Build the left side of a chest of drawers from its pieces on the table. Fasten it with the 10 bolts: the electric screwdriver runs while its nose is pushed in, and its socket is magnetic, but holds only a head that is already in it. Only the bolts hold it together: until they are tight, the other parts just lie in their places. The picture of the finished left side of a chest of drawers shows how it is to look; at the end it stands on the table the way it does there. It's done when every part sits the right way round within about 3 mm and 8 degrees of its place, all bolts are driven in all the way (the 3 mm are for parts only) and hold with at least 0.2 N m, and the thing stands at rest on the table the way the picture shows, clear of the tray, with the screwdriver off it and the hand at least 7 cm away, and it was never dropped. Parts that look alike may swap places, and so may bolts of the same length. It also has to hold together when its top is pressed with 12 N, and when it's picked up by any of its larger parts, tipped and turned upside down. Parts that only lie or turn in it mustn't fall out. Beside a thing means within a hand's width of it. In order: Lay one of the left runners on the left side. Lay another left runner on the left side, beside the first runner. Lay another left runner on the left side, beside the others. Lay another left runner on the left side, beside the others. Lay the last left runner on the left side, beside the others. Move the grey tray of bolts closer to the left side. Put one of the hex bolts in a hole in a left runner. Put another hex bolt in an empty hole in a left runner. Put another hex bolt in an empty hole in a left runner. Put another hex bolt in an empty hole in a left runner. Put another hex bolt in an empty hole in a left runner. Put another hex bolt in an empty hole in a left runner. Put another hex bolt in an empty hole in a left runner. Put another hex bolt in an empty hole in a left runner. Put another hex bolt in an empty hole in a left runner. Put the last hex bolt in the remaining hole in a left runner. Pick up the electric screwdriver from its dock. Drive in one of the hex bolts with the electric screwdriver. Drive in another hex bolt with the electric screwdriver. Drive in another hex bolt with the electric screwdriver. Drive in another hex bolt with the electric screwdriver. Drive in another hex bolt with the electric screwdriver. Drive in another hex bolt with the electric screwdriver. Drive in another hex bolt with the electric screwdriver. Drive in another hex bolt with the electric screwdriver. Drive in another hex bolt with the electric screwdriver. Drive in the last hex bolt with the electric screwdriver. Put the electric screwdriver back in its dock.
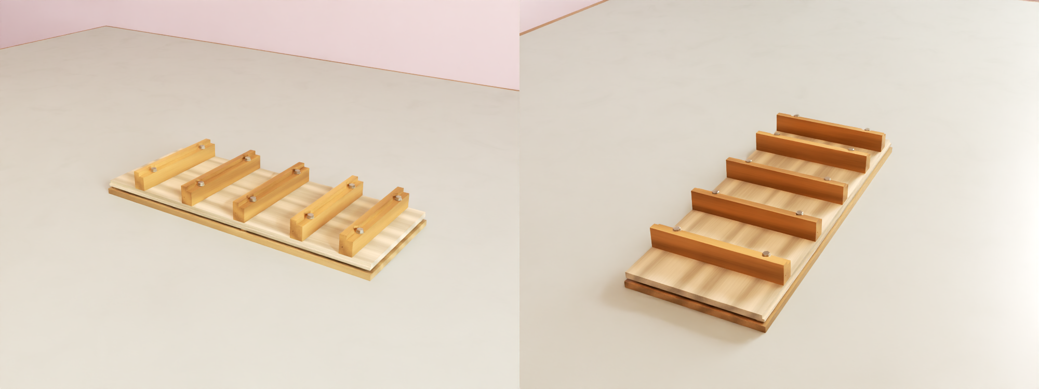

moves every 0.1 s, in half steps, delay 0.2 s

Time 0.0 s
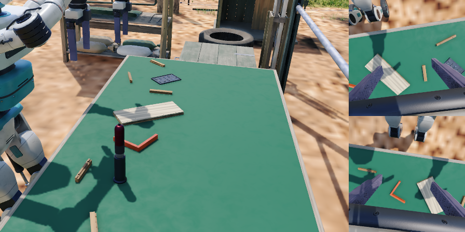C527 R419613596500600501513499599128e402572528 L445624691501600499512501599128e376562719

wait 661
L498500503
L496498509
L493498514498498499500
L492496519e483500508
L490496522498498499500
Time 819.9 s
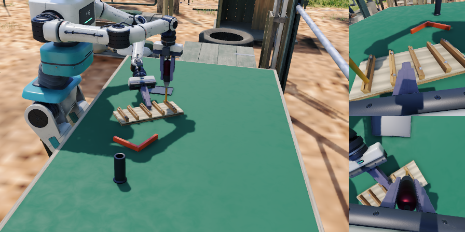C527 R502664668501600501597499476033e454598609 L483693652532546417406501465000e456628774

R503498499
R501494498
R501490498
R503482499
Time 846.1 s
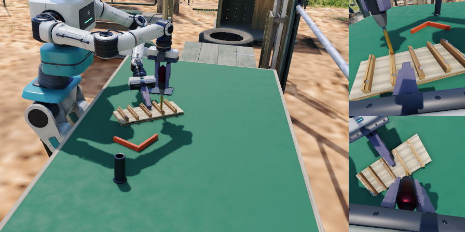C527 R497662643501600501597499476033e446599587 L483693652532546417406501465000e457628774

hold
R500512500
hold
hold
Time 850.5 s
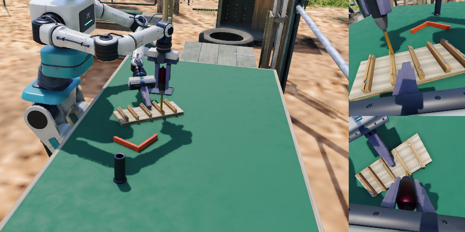C527 R497664643501600501597499477033e446603587 L483693652532546417406501465000e457628775

hold
hold
Re500518500
hold
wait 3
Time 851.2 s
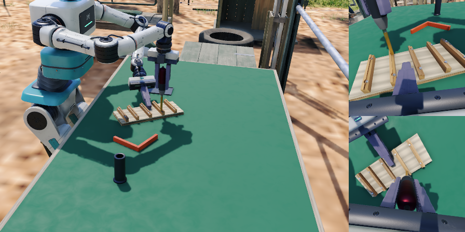C527 R497664643501600501597499476033e446605588 L483693652532546417406501465000e458628775

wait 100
R500508500
R499504502
R499500502
R499496502
R499494502
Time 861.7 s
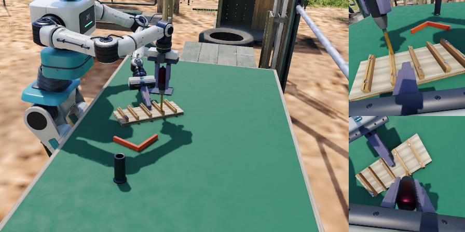C527 R497663643501600500597499476033e446604587 L483693652531546417406501465000e458628775

R500488500
R500480500
R500476500
R503480499 L497512505
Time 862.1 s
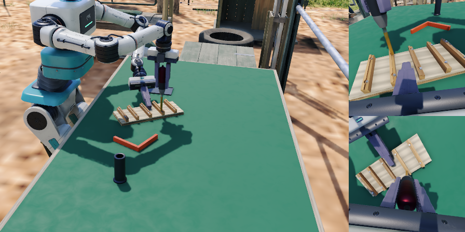C527 R497662643501600500597499476033e446604587 L483693652531546417406500465000e458628775

R503478499 L498504506
R503464499 L494488516
R499448497 L491468528
R495438482500504500500 L489454545503498499500
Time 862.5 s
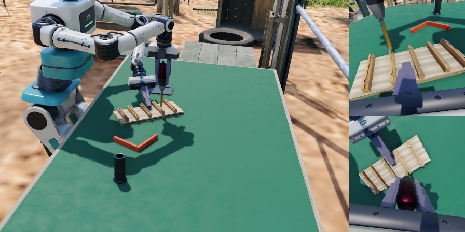C527 R497657643500600501597500476033e446601588 L482693652531547417406500465000e458627775

R491438460498512499500e482464476 L485454562506496502500
R485456432500520500500e468462454 L490460575511490505500
R480478412500524500500 L498468583519484508500
R475490401500528500500 L500474582524480511500
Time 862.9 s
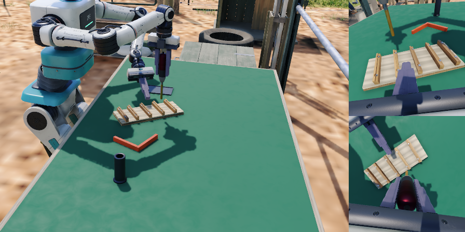C527 R496645638501600501596499472033e445595586 L480685662532550419407500463000e457616783

R471494399499528502500 L500482582525478512500e486406514
R471492399499528502500e445500442 L502484583524478514500e478420519
R473492400499528502500 L499484584525478517500e474432521
R475492401500528500500 L499484584525478517500e468440522
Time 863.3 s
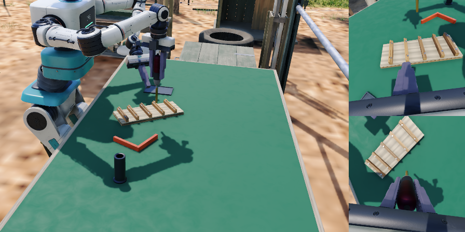C527 R491642617501600501588499453033e434593571 L479679680539564433413501450000e454596790

R475494401500530500500 L496486584525478517500e463448523
R476492400499530502500 L498484585524476518500e459456525
R476492400499528502500 L500484587523476520500e458468530
R475494401498528499500 L500484587521478519500e459486533
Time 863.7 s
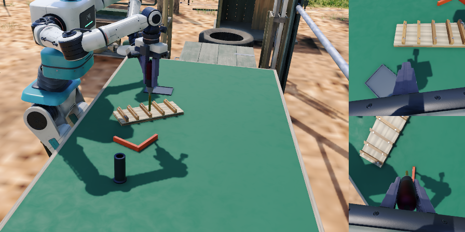C527 R485641595501600501576500435033e421594560 L479675699540579453423500436000e446583796

R475492404498528499500 L498482585520478521500e459500535
R475492404499528502500 L498482585520476523500e462514532
R474494403499528502500 L498484585520478523500e466524530
R472494405498528499500 L498484585518478524500e472526527
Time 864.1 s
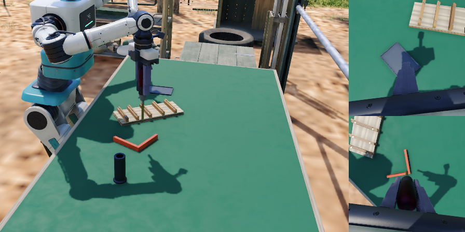C527 R480639573501600500560500420033e410594554 L479671718534590472435500424000e436580804

R470492405498528499500 L496480584516476523500e478524522
R471494403500528500500 L495482579515478524500e484524516
R475494401500528500500 L495486572513480523500e489524512
R477492408497526501500 L495488562511482519500
